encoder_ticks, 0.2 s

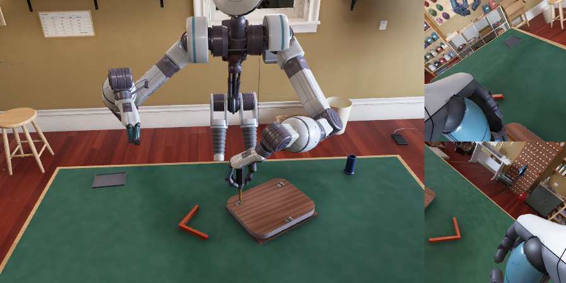R joints 38 49 13 122 58 -95 7, 605 -437 1056, 1 0 -100, 98 22 1, 3, tips 24 42 133, 27 75 135, 9 55 93. L joints 70 24 -45 94 74 -82 -39, 690 -29 905, -1 -2 -100, -3 100 -2, 22, tips 27 -38 153, 34 -81 154, 8 -80 153. Torso joints 476. Base. Camera 1793 -144 1795, -85 0 -53, 2 100 -3
2477,2608,2191,3432,2707,963,2126,3,24,42,133,27,75,135,9,55,93,2841,2316,1531,3118,2895,1118,1608,22,27,-38,153,34,-81,154,8,-80,153,476,0,0,2048

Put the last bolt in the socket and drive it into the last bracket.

2478,2608,2191,3431,2707,963,2126,2,24,42,133,27,75,135,9,55,93,2839,2315,1530,3117,2894,1120,1605,6,25,-64,144,32,-68,150,8,-70,150,476,0,0,2048
